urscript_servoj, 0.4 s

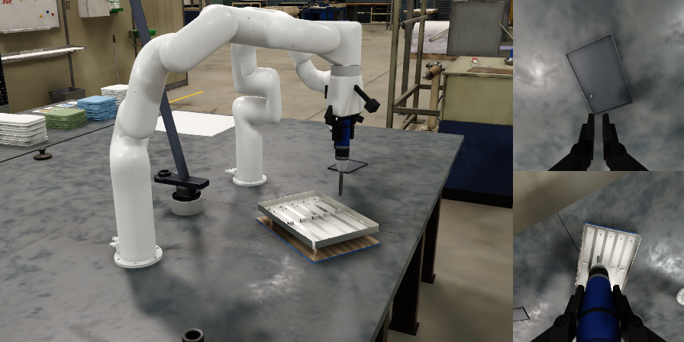R joints 41 17 -5 82 1 81 61, 506 10 1071, 0 -1 -100, -42 -91 0, 38. L joints -99 -13 54 149 15 38 -4, 315 601 864, 1 4 -100, 80 -60 -2, 11. Camera 911 -1338 1432, -42 85 -32, 90 44 -1
servoj([0.7214, 0.2929, -0.0820, 1.4329, 0.0168, 1.4169, 1.0706]) # right
rq_move(147) # right
servoj([-1.7341, -0.2318, 0.9494, 2.5929, 0.2645, 0.6711, -0.0699]) # left
rq_move(223) # left

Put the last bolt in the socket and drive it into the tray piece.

servoj([0.8247, 0.2700, -0.0901, 1.3236, 0.0183, 1.5513, 1.6238]) # right
rq_move(252) # right
servoj([-1.6987, -0.1087, 0.8870, 2.6158, 0.1546, 0.5401, -0.5024]) # left
